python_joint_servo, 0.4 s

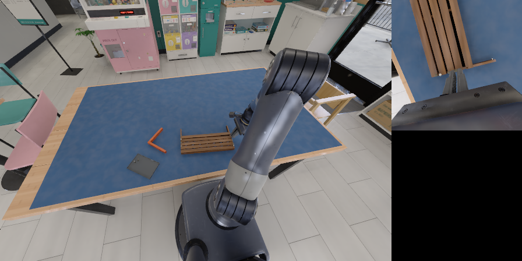R joints 35 37 99 19 52 -133, 400 -170 54, 3 29 -96, 100 -8 1, 6. Torso joints 430. Base. Camera 13 137 687, 59 -12 -80, -20 -98 0
arm.servo_j([0.618, 0.651, 1.735, 0.327, 0.916, -2.326])
arm.gripper.move(0.006)
torso.move(0.430)
base.move(0.000, 0.000, 0.000)

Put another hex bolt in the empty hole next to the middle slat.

arm.servo_j([0.617, 0.665, 1.737, 0.330, 0.901, -2.331])
arm.gripper.move(0.005)
